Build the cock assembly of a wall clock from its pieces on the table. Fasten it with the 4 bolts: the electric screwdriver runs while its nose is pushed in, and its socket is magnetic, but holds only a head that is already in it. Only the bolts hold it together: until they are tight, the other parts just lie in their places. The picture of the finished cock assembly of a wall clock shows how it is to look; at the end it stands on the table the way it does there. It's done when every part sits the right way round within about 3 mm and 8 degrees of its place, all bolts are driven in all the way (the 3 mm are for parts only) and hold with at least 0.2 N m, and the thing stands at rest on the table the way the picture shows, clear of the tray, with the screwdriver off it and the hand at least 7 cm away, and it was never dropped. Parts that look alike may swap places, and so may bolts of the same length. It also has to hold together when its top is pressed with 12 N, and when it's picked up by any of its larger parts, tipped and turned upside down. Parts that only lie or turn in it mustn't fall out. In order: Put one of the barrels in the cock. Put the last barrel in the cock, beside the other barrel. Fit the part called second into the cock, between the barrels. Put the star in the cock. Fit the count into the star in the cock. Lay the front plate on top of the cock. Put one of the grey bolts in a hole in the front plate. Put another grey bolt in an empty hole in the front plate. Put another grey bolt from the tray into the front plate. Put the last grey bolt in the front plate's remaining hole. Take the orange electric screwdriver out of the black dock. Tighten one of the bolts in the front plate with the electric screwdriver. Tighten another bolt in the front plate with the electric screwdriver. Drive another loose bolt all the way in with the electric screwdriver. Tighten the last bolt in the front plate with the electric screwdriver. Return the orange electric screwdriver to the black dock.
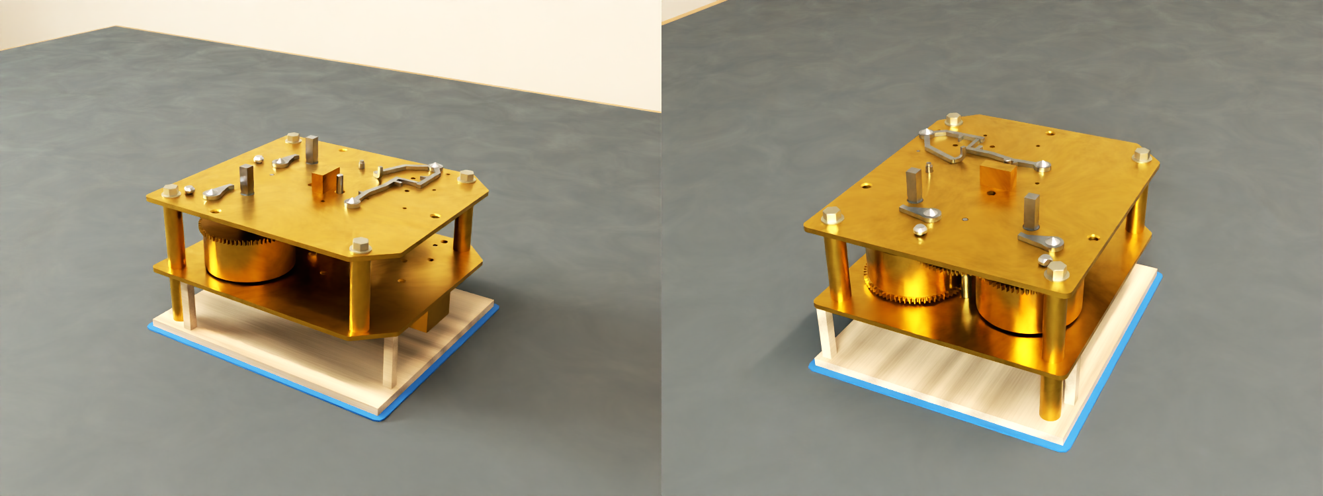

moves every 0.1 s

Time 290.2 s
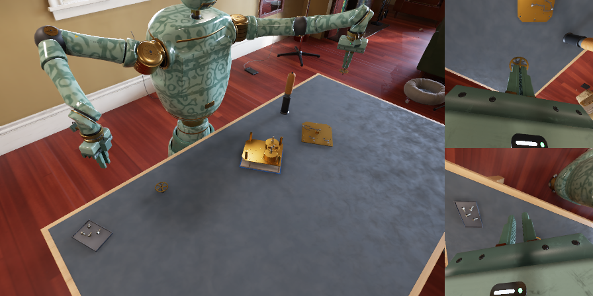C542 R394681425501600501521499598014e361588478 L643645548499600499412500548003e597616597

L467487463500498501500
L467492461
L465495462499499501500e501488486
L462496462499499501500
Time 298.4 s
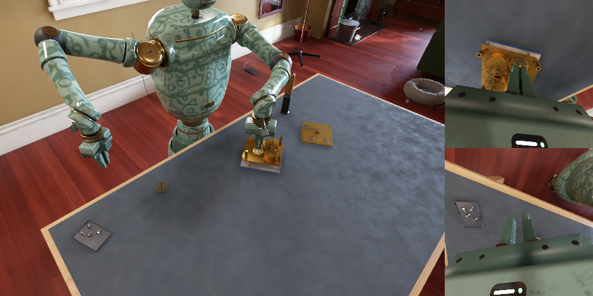C542 R394681425501600501521499598014e361588478 L538688458500600498403500524003e563632524

L500514500
L500508501
hold
hold
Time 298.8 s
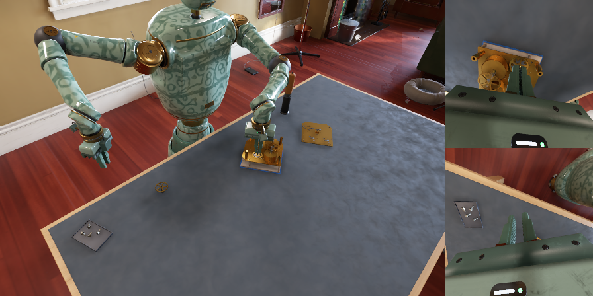C542 R394681425501600501521499598014e361588478 L538692458500600498403501524003e562634524

hold
L500500500
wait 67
L499502501500499500500
L499504502
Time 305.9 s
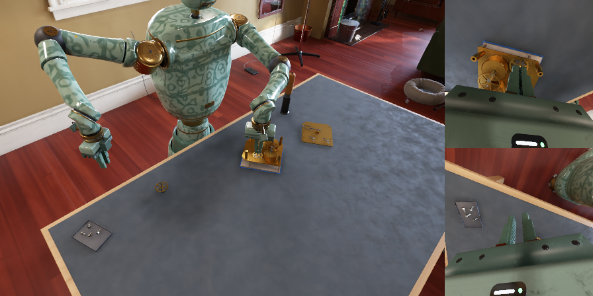C542 R394681425501600501521499598014e361588478 L538693458500600498403500524003e562634524

L499504501
L500503501
L499503500
hold
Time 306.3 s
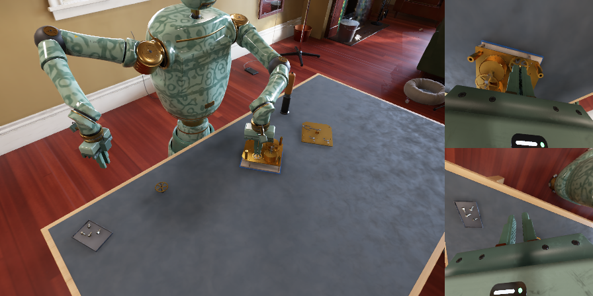C542 R394681425501600501521499598014e361588478 L538695458500600498403500523003e562635524

hold
L500500500
L501501500
L501501501
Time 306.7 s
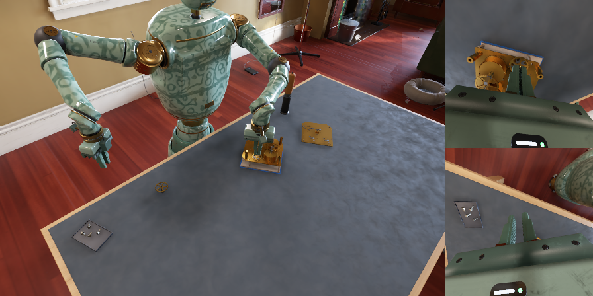C542 R394681425501600501521499598014e361588478 L538695458500600498403501523003e561636524

hold
hold
L501500501
L501501500
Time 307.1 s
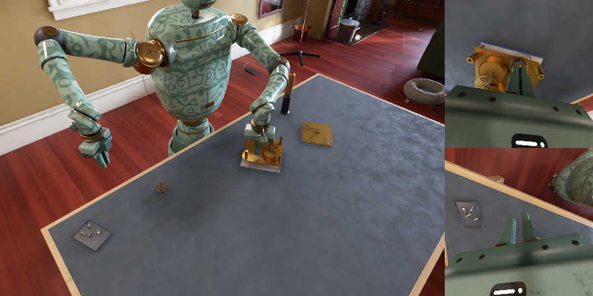C542 R394681425501600501521499598014e361588478 L538695458500600498403500523003e562636524

hold
hold
hold
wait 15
L499499501500500499500
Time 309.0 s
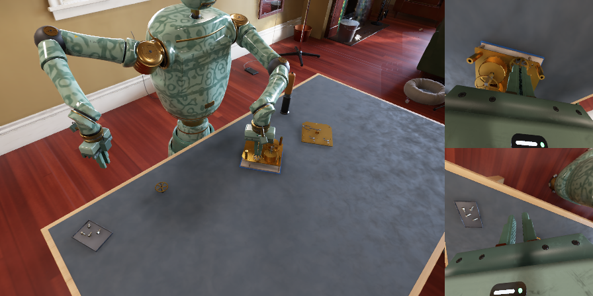C542 R394681425501600501521499598014e361588478 L538696458500600498403500523003e562636524

L498500501500499498500
L498500501500498498514
L499500501500499499511
hold
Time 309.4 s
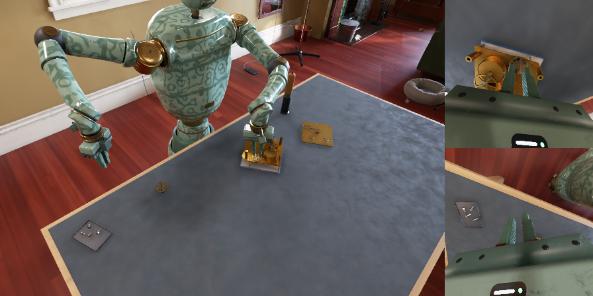C542 R394681425501600501521499598014e361588478 L537696458502600498402503522014e561636524

hold
L500499500
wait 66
R500500500500500500505
R506501500500499500500 L500493501
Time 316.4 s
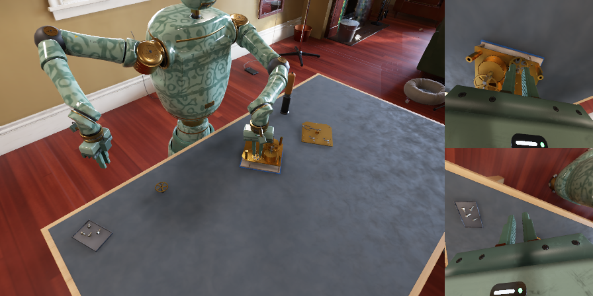C542 R394681425501600501521499598019e361588478 L537696458502600498402502522014e561636524

R516502499500497500507 L500481501
R529505499500494500500 L501470503
R541507499500491500500 L503464506
R548510499500490500500 L511460512501500501500
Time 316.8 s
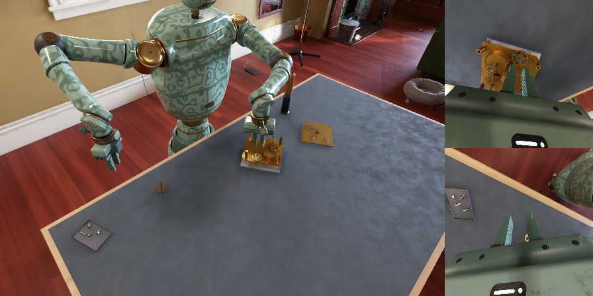C542 R405683424501600501513499599026e363592471 L538685459502600498403503522014e564629524

R550513499500490500500 L522459518
R549516499500491500500 L530460522
R547517499500491500505 L532461523501500501500
R544518499500491500500 L532460523501501502500
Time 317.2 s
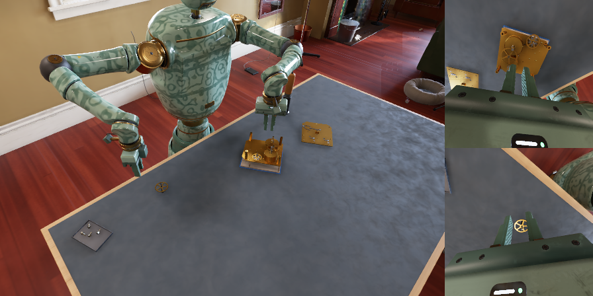C542 R426690423500600502499498600031e370605456 L549668467501600498402502522014e575619532

R541520497499491500496 L531459522
R533517498499493500500 L532462522
R523512499500496499500 L533466524501500501500
R513506500500498499500 L534473526
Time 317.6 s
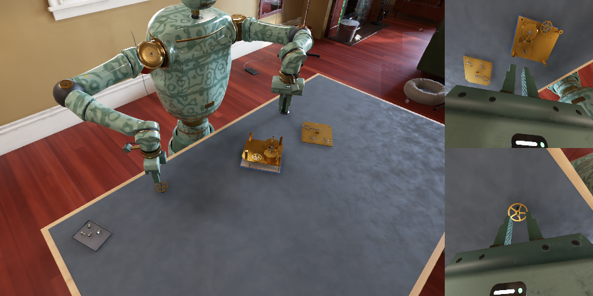C542 R440697422500600502489498599027e377620448 L563652476499600498403500523014e584609543

L537478527e516492528
L541483529
L545487530501501500500
L546491532
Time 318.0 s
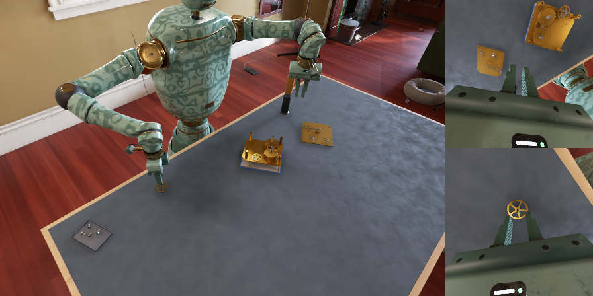C542 R442697422500600502488499599027e378622447 L580644488499600498403499524014e591606556

L544494533
L542495532
L539496529
L531497524500501500500
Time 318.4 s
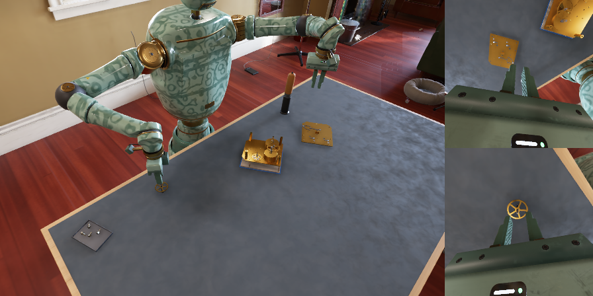C542 R442697422500600501488499599027e378622447 L598642501498600498403499524014e595607569

L521498518
L512499511
hold
hold
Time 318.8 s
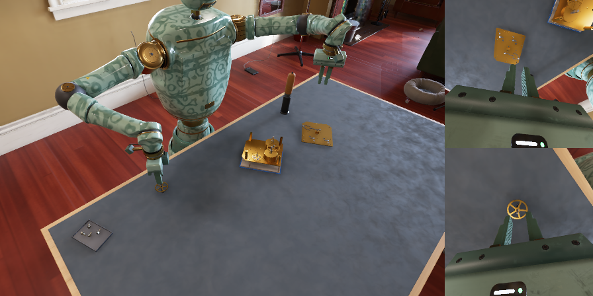C542 R442697422500600501488499599027e378622447 L604642506498600498403499525014e596607573

hold
hold
hold
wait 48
R500502500500500500494
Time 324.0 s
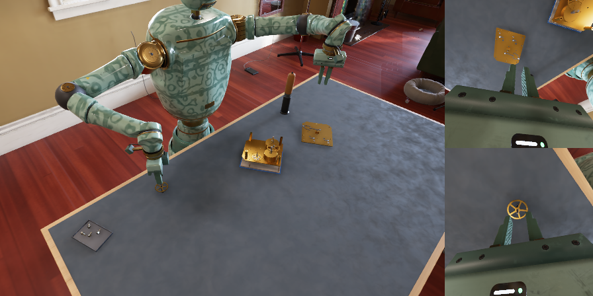C542 R442697422500600501488499599027e378622447 L604642506498600498403499525014e596607573

R500510499499500500500
R500516499499500500492
R501516499
R500513498499500500497
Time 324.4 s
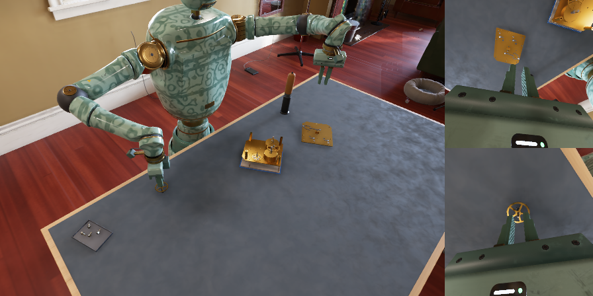C542 R442703421500600501488499599018e379624447 L604642506498600498403499525014e596607573

R499511500
R499509501
R500505501
R500501500
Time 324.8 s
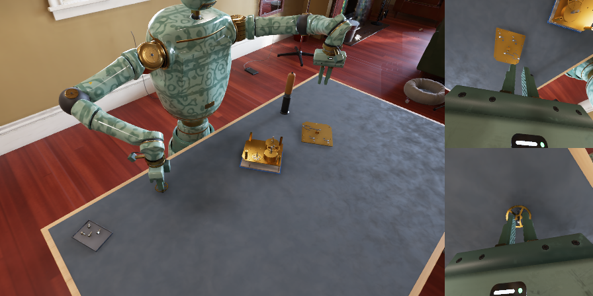C542 R442707421500600500488500599015e379626446 L604642506498600498403499525014e596607573

hold
R500499500500500500485
hold
hold
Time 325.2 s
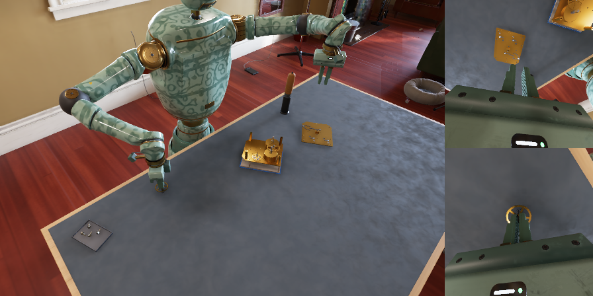C542 R442707421500600500488500599003e379626446 L604642506498600498403499525014e596607573

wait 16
R500496500
R501487500
R504477501
R512474505500501500500
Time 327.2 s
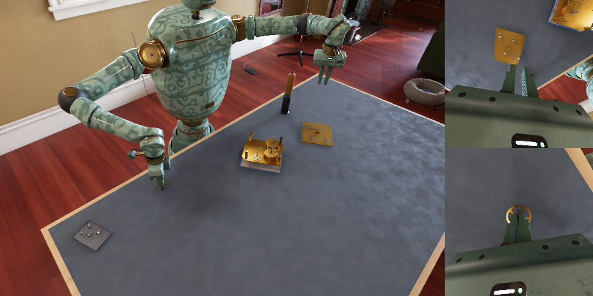C542 R443702421500600500488500599003e379624446 L604642506498600498403499525014e596607573

R522474510500502500500
R532476515500503500500
R538477518500503501500e527517484
R542477520500504501500
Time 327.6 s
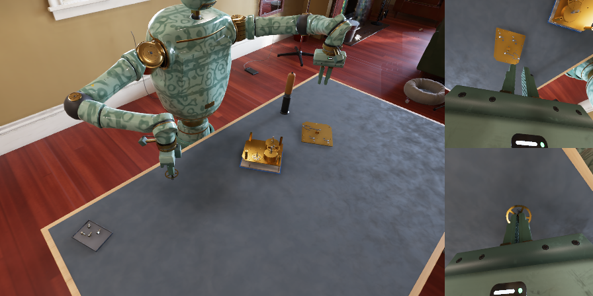C542 R455691427500600500492500600003e386629442 L604642506498600498403499525014e596607573

R544477522500504501500
R546479522500504501500
R547481522500504501500
R547483520500504501500
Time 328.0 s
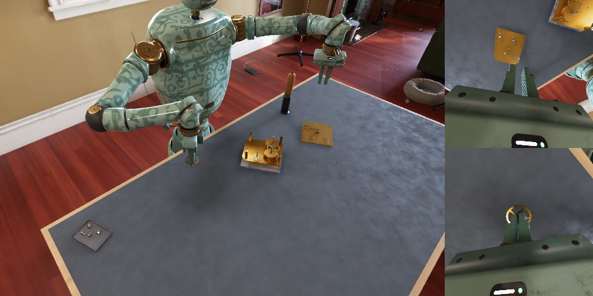C542 R474682435498600499497501600003e405635434 L604642506498600499403499525014e596607573

R547485520500505500500
R547486520500505500500
R548487521500505500500
R548488523499504500500
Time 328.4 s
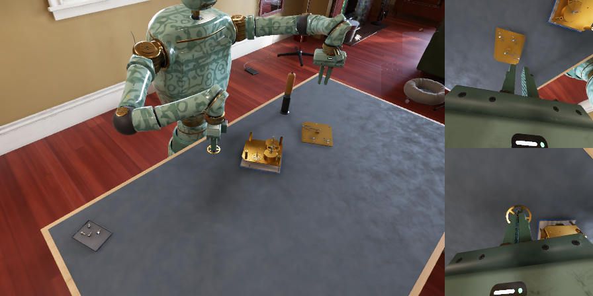C542 R495676443496600499505501600003e428633429 L604642506498600499403499525014e596607573

R548491524499504500500e555494505
R549494522500505500500 Le500503499
R549498522500505500500
R548501523500504500500
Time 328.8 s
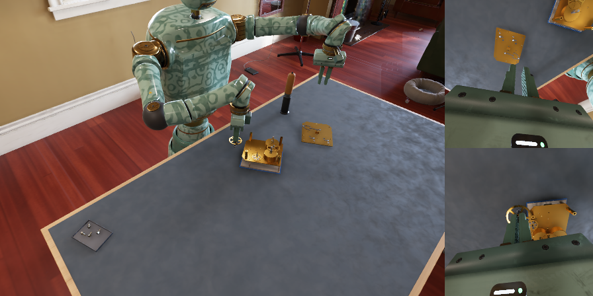C542 R516674453495600498511502599003e452630432 L604642506498600499403499525014e596608573

R547503523499504500500e548501521
R545504521499504500500
R540506519500504499500
R530505514500503499500
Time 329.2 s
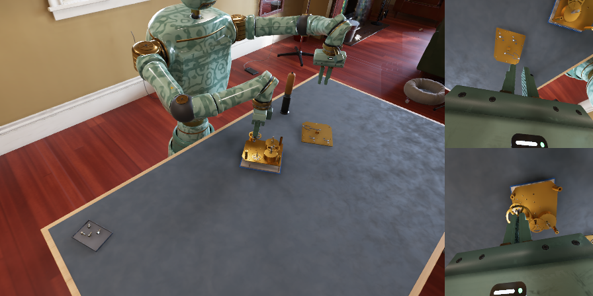C542 R535675461493600498517503598003e472629442 L604642506498600498403499525014e596608573

R519503508
R509501504
hold
hold
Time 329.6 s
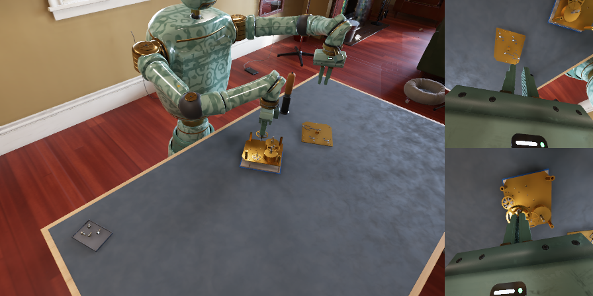C542 R540676464494600497518504598003e476630445 L604642506498600498403499525014e596608573

hold
hold
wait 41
R499500500
R500508500
